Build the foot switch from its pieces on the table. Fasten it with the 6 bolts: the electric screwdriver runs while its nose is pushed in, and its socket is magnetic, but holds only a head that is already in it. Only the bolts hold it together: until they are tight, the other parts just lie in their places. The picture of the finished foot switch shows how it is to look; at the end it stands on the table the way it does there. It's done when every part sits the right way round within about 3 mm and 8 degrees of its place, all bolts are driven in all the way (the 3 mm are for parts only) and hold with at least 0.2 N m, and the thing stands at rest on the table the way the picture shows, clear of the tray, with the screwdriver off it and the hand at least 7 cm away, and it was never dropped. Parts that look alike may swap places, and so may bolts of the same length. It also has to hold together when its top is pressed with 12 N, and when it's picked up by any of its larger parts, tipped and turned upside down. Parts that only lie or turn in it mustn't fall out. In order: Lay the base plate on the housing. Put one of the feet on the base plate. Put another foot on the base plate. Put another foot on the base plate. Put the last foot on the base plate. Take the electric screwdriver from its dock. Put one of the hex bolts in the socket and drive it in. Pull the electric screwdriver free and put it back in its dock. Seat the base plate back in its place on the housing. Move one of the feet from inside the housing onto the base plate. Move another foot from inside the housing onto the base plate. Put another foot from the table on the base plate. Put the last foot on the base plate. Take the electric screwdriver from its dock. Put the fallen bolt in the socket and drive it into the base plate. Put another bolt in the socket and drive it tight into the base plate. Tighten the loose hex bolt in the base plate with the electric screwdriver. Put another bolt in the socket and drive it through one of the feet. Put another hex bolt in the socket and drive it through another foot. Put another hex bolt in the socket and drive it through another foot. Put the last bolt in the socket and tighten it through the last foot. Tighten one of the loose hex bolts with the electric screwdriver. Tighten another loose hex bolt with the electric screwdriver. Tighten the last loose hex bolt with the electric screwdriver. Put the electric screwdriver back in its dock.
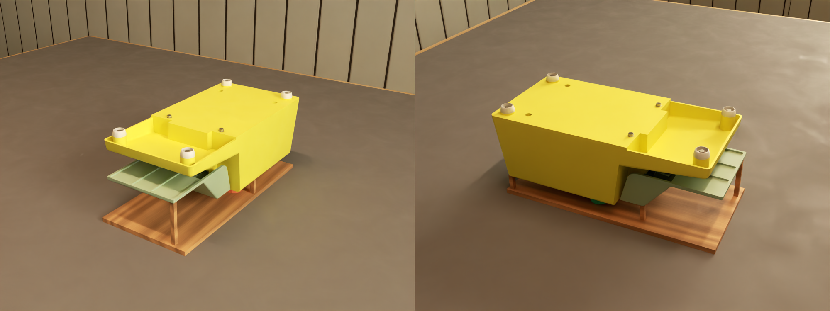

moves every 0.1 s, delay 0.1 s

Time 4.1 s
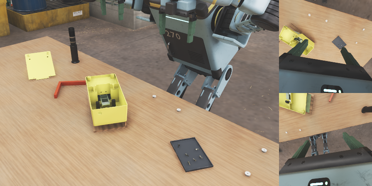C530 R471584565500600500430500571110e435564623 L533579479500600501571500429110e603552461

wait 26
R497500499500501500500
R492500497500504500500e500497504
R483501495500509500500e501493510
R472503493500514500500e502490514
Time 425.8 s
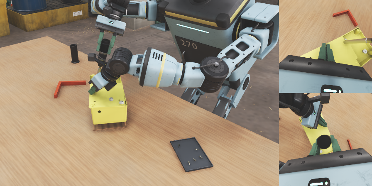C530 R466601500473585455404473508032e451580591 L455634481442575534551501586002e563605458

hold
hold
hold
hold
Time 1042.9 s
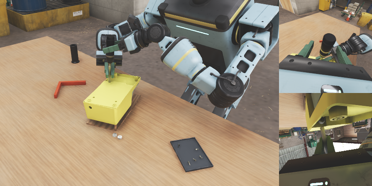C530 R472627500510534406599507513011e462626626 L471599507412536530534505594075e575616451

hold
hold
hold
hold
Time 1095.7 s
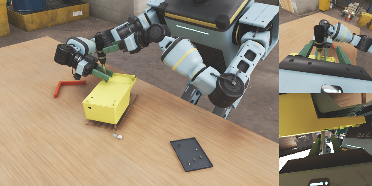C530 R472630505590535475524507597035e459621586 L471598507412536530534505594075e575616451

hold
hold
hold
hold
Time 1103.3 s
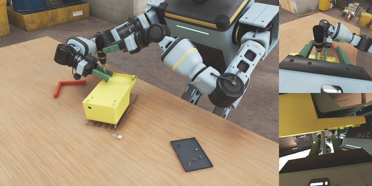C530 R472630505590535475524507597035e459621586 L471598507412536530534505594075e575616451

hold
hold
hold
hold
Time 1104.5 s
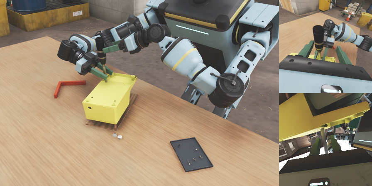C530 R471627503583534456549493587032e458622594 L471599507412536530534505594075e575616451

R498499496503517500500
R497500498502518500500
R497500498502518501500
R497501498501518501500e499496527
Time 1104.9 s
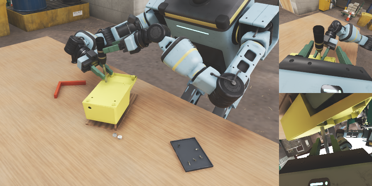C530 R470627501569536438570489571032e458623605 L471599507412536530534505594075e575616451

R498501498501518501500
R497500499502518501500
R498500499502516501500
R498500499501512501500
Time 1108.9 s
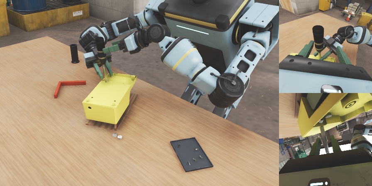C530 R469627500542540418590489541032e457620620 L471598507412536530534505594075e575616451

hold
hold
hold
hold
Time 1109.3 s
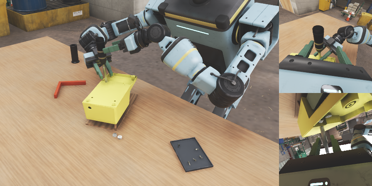C530 R469627500542540418590489541032e457620620 L471598507412536530534505594075e575616451

hold
hold
hold
hold
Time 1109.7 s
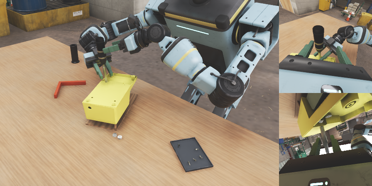C530 R469627500542540418590489541032e457620620 L471598507412536530534505594075e575616451

hold
hold
R500500500500500501467
hold
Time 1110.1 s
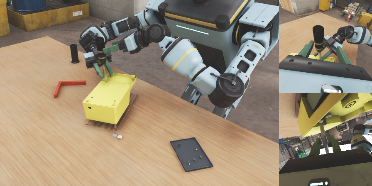C530 R469627500542540418590490541032e457620620 L471598507412536530534505594075e575616451

hold
hold
hold
hold
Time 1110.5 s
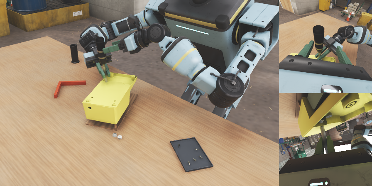C530 R468627500541540418591490541011e457619620 L471598507412536530534505594075e575616451

hold
hold
hold
hold
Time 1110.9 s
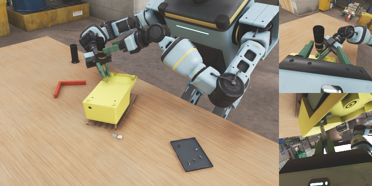C530 R469627500542540418591490541011e457619620 L471598507412536530534505594075e575616451

hold
hold
hold
hold
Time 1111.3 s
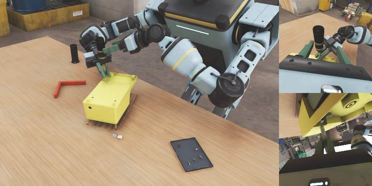C530 R469627500542540418591490541011e457619620 L471598507412536530534505594075e575616451

hold
hold
hold
hold
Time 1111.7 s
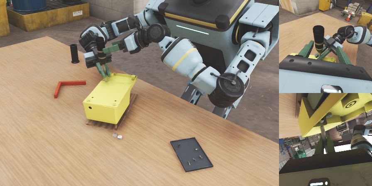C530 R469627500542540418591490541011e457619620 L471598507412536530534505594075e575616451

hold
hold
hold
hold
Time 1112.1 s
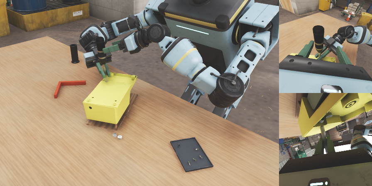C530 R469627500542540419590490541011e457619620 L471598507412536530534505594075e575616451

hold
hold
hold
hold
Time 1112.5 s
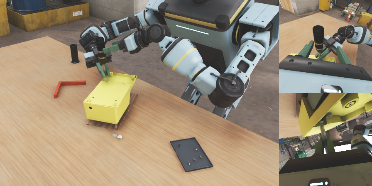C530 R468627500542540418591490541011e457619620 L471598507412536530534505594075e575616451

hold
hold
hold
hold
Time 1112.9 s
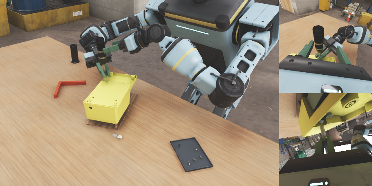C530 R469627500542540419590490541011e457619620 L471598507412536530534505594075e575616451

hold
hold
hold
R500500500499497500500
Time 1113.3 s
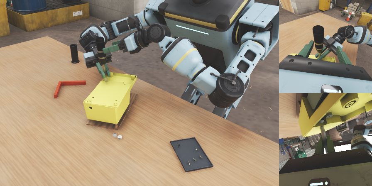C530 R468627500542540418591490541011e457619620 L471598507412536530534505594075e575616451

R501500500498493499500
R501499500499493499500
R501500499499496500500
hold
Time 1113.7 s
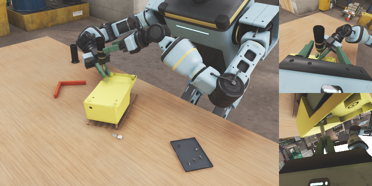C530 R469627501548539422587490549011e457621618 L471599507412536530534505594075e575616451

hold
hold
hold
hold
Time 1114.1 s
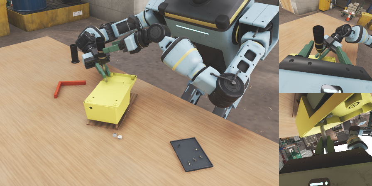C530 R469627501549539422586490549011e457621617 L471598507412536530534505594075e575616451

R500500500
hold
hold
hold
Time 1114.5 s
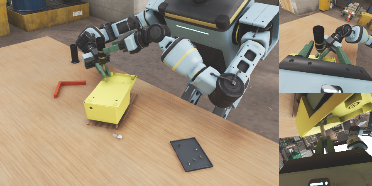C530 R469627501549539422587490549011e457621617 L471598507412536530534505594075e575616451

R500500499500500500500
hold
hold
hold
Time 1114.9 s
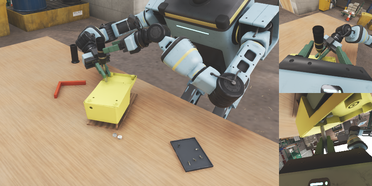C530 R469627501549539422586490549011e457621617 L471598507412536530534505594075e575616451

hold
hold
hold
hold
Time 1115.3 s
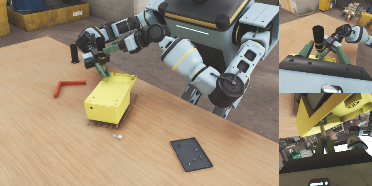C530 R469627501549539422587490549011e457621617 L471598507412536530534505594075e575616451

hold
hold
hold
hold
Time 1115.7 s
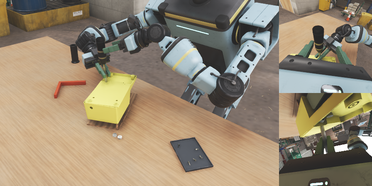C530 R469627501549539422587490549011e457621617 L471598507412536530534505594075e575616451

hold
hold
hold
R501500500500498500500
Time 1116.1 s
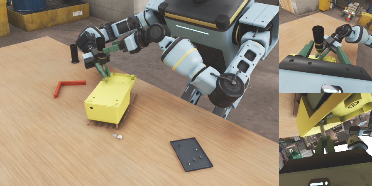C530 R469627501549539422587490549011e457621617 L471598507412536530534505594075e575616451

R501501500500491499500
R502500501499488499500
R501500500499493499500
hold
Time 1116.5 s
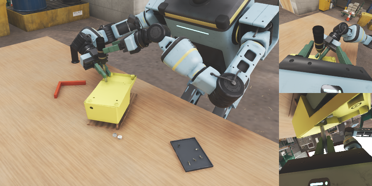C530 R469627501558538428580489559011e457622614 L471599507412536530534505594075e575616451

hold
hold
hold
hold
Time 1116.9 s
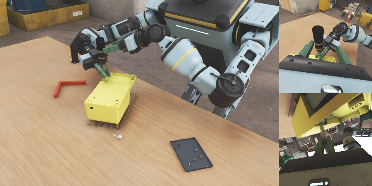C530 R469627501558538428580490559011e457622613 L471598507412536530534505594075e575616451

hold
hold
hold
hold
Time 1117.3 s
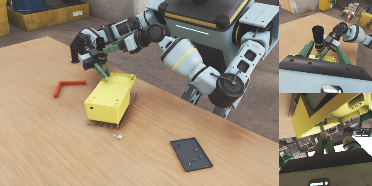C530 R469627501558538428580489559011e457622613 L471598507412536530534505594075e575616451

hold
hold
hold
hold
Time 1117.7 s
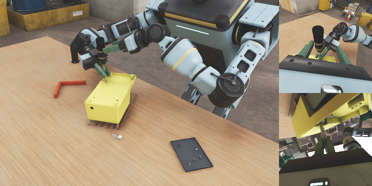C530 R469627501558538428580489559011e457622613 L471598507412536530534505594075e575616451

hold
hold
hold
hold
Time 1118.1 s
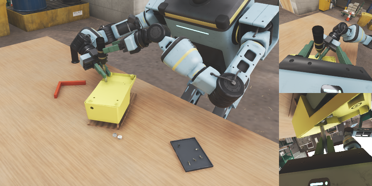C530 R469627501558538428580489559011e457622613 L471598507412536530534505594075e575616451

hold
hold
hold
hold
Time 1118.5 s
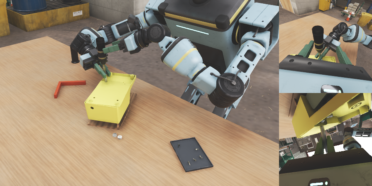C530 R469627501558538428580489559011e457622613 L471598507412536530534505594075e575616451

hold
hold
hold
hold
